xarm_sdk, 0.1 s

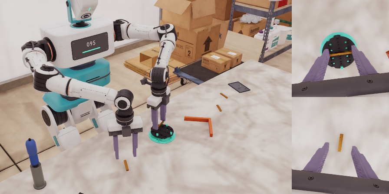R 589 -155 63, 0 0 -100, 49 87 0, 60. L 523 97 66, -2 8 -100, -27 96 8, 60. Base. Camera 1354 -753 911, -63 58 -51, 67 74 1
right.set_servo_cartesian([588.6, -155.4, 63.4, -180.0, -0.1, 150.5])
right.set_gripper_position(398)
left.set_servo_cartesian([522.8, 97.4, 65.6, 175.1, 0.0, -164.3])
left.set_gripper_position(395)
base.move(0.0, 0.0, 0.0)

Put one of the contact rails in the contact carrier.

left.set_servo_cartesian([522.4, 95.2, 56.0, 175.0, -0.3, -164.8])
left.set_gripper_position(355)
